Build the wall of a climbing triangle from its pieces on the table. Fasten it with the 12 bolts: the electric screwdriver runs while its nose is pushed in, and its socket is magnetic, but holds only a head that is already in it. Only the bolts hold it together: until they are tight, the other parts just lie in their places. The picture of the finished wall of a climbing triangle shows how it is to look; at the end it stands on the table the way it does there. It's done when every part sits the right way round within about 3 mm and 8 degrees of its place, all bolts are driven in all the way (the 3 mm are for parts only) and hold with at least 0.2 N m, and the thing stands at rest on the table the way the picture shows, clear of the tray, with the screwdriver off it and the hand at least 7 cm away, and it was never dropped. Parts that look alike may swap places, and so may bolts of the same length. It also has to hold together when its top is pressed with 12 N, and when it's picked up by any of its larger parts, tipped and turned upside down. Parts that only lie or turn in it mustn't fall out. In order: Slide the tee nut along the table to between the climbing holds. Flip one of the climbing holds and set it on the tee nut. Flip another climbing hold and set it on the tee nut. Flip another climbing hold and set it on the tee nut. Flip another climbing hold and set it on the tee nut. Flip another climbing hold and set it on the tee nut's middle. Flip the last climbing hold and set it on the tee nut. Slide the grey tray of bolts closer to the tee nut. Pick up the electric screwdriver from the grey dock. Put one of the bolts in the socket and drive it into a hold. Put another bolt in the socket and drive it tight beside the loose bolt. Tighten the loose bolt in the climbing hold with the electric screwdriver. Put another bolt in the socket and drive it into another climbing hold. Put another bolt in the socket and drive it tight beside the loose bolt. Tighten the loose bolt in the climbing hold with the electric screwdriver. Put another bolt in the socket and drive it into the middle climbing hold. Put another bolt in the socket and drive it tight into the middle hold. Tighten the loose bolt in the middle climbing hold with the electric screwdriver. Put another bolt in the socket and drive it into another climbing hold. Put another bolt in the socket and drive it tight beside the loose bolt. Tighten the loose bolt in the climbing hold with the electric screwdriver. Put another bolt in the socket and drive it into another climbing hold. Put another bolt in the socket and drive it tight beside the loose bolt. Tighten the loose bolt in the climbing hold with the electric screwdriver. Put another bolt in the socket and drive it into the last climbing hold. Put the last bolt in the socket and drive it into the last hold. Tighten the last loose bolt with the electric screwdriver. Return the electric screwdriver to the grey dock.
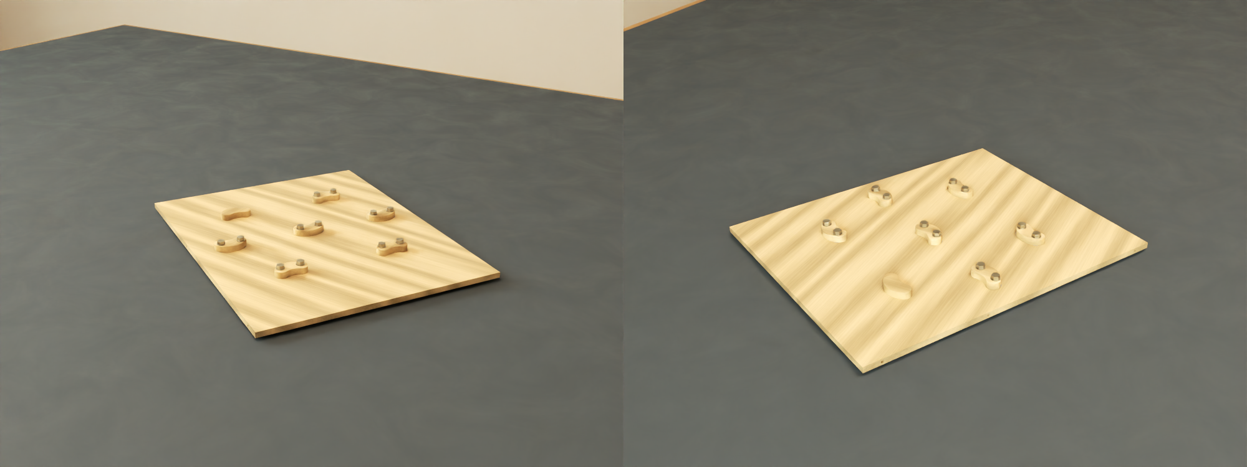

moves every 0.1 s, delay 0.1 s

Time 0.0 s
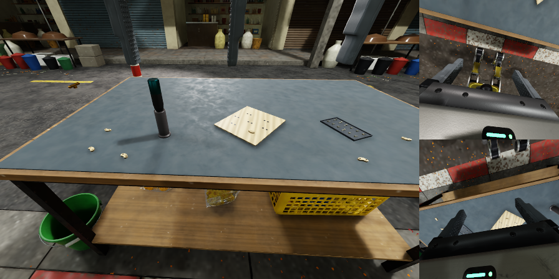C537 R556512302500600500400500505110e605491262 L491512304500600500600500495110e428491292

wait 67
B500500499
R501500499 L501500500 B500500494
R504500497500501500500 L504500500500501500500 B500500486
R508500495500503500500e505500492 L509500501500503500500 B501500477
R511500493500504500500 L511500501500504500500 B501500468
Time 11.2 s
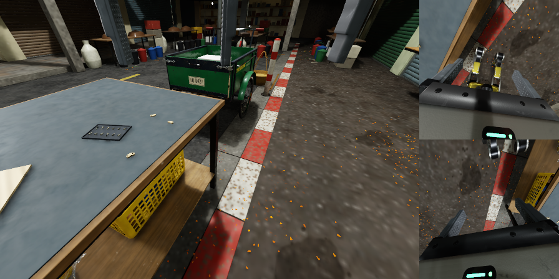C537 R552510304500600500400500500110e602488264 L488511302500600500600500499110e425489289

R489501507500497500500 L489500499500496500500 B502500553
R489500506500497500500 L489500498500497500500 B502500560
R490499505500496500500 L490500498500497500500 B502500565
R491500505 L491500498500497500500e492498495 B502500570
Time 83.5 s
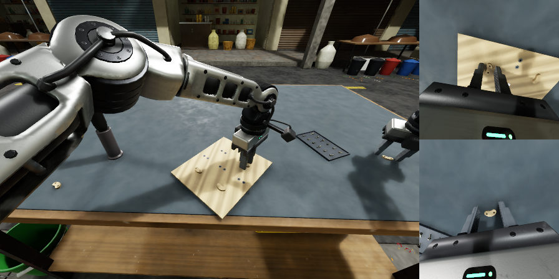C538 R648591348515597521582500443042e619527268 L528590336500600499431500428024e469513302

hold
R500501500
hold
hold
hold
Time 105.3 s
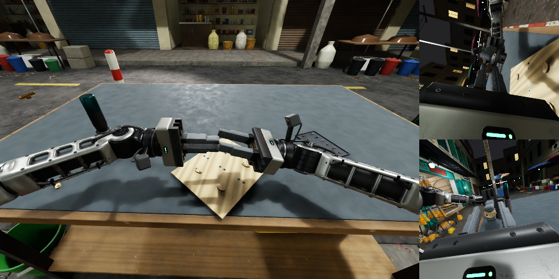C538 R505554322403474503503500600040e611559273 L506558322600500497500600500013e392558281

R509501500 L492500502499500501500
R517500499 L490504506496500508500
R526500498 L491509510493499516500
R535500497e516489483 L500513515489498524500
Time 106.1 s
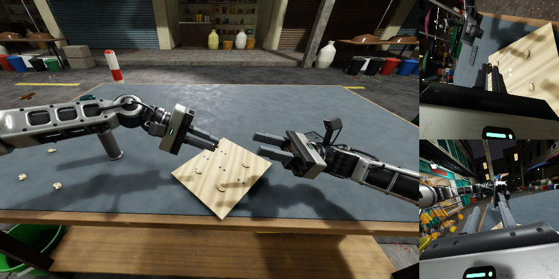C538 R529555320403474503503500600040e620553261 L505566331588547496453585476013e396536291

R545504494 L509516521488488534500
R545500495 L508511521490486533500
R545503495 L507513520491485532500
R543502494 L506513521493485532500
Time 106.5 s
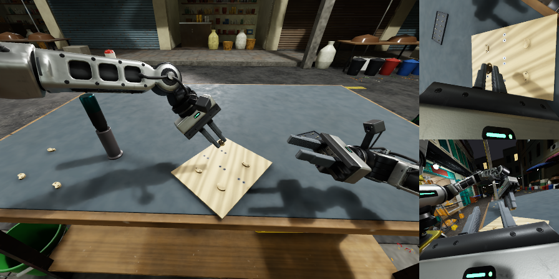C538 R548555317403474503503500600040e625549252 L509572341555583498426548452013e417513300

R537501493 L506513520495484532500
R526500495 L506515520497484531500
R516500498 L506519518498486528500
R507500500 L504523511499491518500
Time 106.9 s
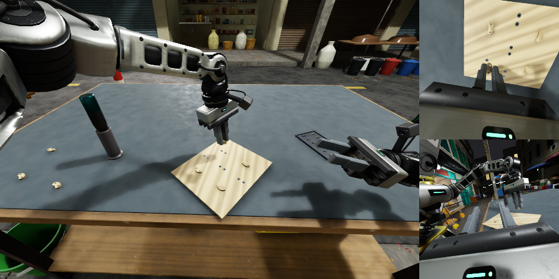C538 R562556315403474503503500600040e627546246 L511578350512599500426509433013e447506304

R502500500 L502524505500495508500
L500519502e505515504
L501513500500500500500
hold
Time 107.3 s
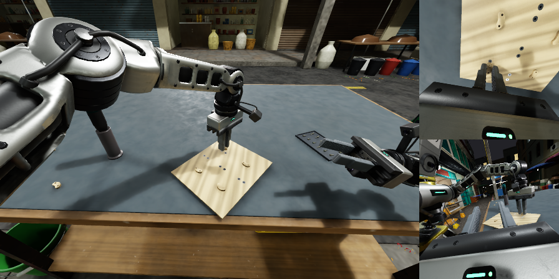C538 R563556315403474503503500600040e627546246 L512586352500600500431500428013e460513304

hold
L500500500500500500500
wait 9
L500502500
L501504499
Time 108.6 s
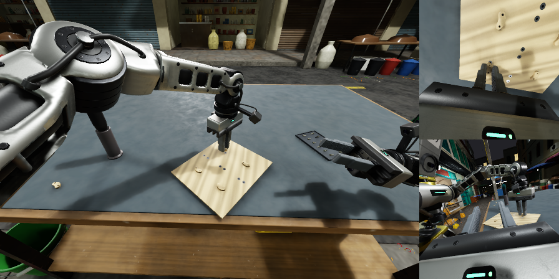C538 R563555315403474503503500600040e627546246 L512587352500600500431500428013e460514305

L502505499
L501505500500501500500
L500504500
L500504500
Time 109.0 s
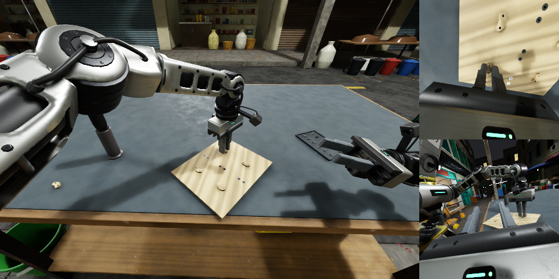C538 R563555315403474503503500600040e627546246 L512589351500600500430500428013e460515305

L500505500
L500500500
hold
hold
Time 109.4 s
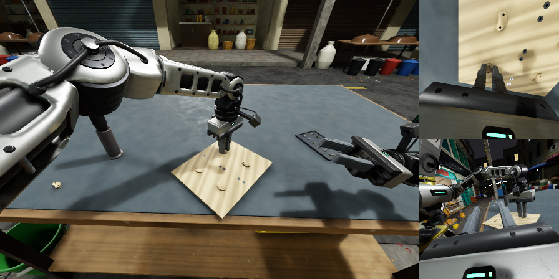C538 R563556315403474503503500600040e627546246 L512589352500600500430500429013e460515305

hold
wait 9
L500500500500500500514
L500500500500500500511
hold
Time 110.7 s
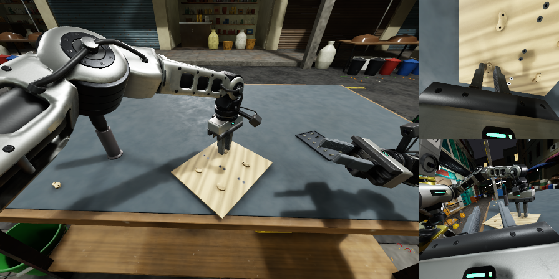C538 R563555315403474503503500600040e627546246 L512589351500600500430500429027e460515305

hold
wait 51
L500496500
L500491500
L498483499
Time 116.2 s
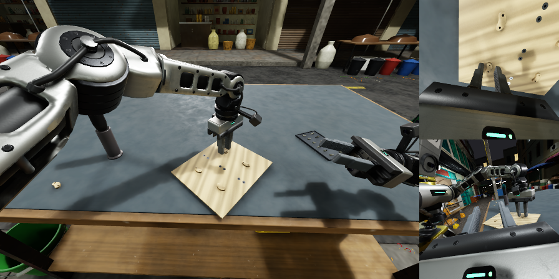C538 R563555315403474503503500600040e627546246 L512588351500600500430500429024e460515305

L494476497
L481477491
L466484485
L455491481
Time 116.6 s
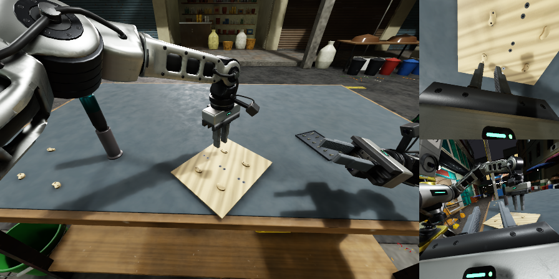C538 R563556315403474503503500600040e627546246 L507579349500600500430500429024e455508304

L453495480
L453497479
L453498479e452490487
L453497479
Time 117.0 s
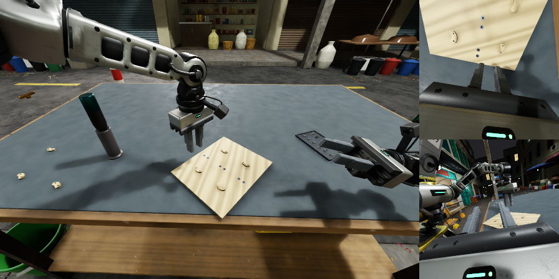C538 R563555315403474503503500600040e627546246 L487577340501600500430501429024e435499299

L453496480e451499482
L453496480e450507481
L453496480e451511479
L454496480e453514476
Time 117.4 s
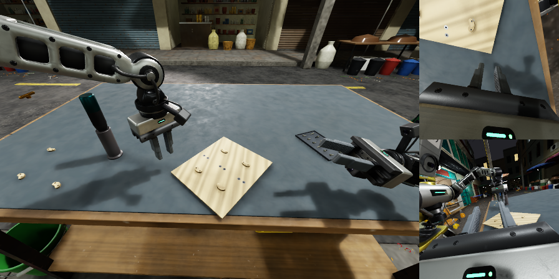C538 R563556315403474503503500600040e627546246 L466575331501600500430501429024e413498292

L454496480
L454497480e458519470
L454498480
L453498481500502501500
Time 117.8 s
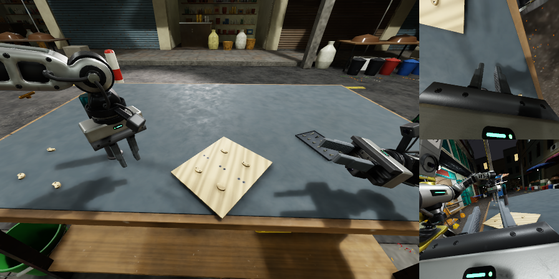C538 R563556315403474503503500600040e627546246 L447574323501600500430501429024e393505280

L452496482500504501518e467527463
L451497484499511501500
L449500487499519501500
L452501492500527500500
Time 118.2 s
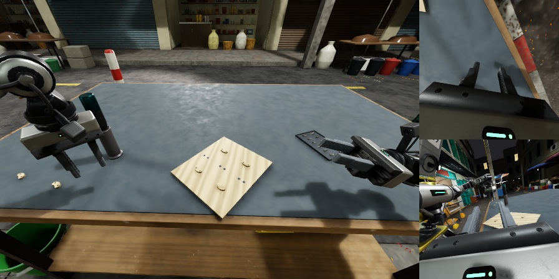C538 R563555315403474503503500600040e627546246 L426573315500600500422500437042e379516264

L457502497500534500500
L465502502499537501500
L472502505499538501500
L476503507500538501500
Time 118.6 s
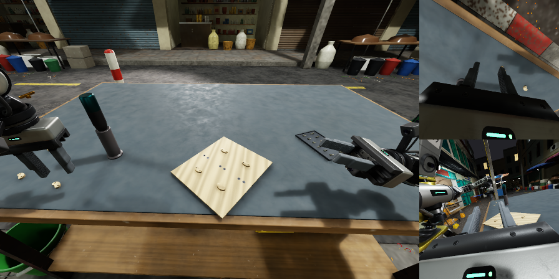C538 R563555315403474503503500600040e627546246 L409573314500600500402500482042e373525252

L477505507500538501500
L478508506500537500500
L478511505500537500500
L483517504501530500500
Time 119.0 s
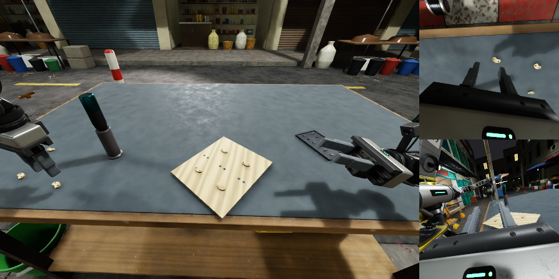C538 R563555315403474503503500600040e627546246 L399576317500600500407500536042e372527251

L490524504501519500500
L495523502500509500500
L498516500
L500508500
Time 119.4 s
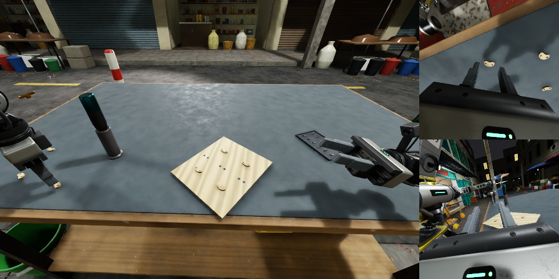C538 R563555315403474503503500600040e627546246 L395585318500600500419500559042e372529250

hold
hold
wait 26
L500502500
L500504500500498500500
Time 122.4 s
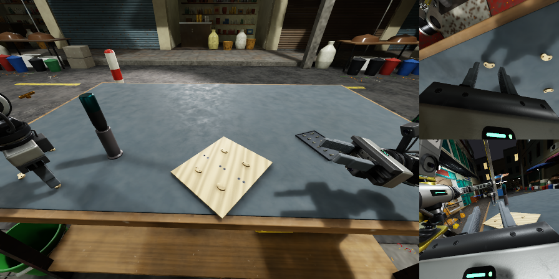C538 R563555315403474503503500600040e627546246 L395586318500600500419500558042e372530250

L501505500500497500500
L501505500500497500500
L501505501500498500500
L500506501500498500500
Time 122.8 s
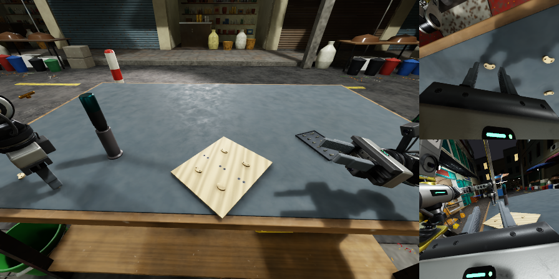C538 R563555315403474503503500600040e627546246 L396588318500600500417500555042e372530250

L500506500500498500500
L500505500
L500504500
L500505501
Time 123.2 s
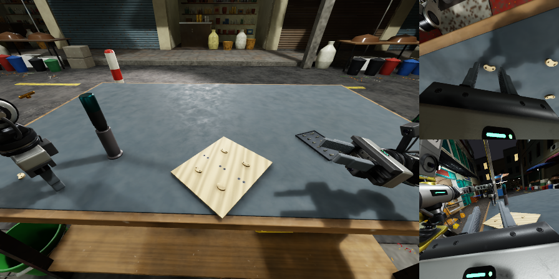C538 R563555315403474503503500600040e627546246 L396590318500600500415500553042e372530250

L500505500
L500505500
L500505500
L500500500
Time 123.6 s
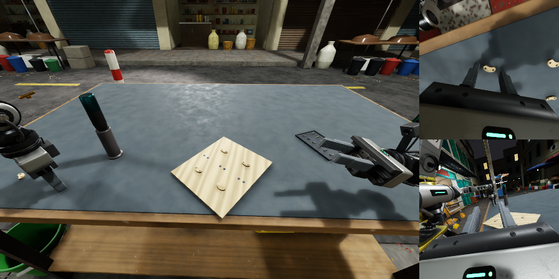C538 R563555315403474503503500600040e627546246 L396592319500600500415500553042e372530251

hold
hold
hold
hold
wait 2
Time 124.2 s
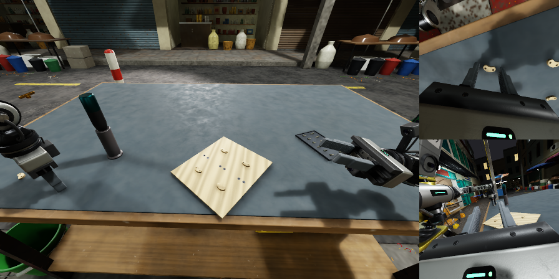C538 R563555315403474503503500600040e627546246 L396591319500600500415500553042e372530251

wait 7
L500500500500500500460
L500500500500500500460
L500500500500500500470
hold
R499500500500500500485
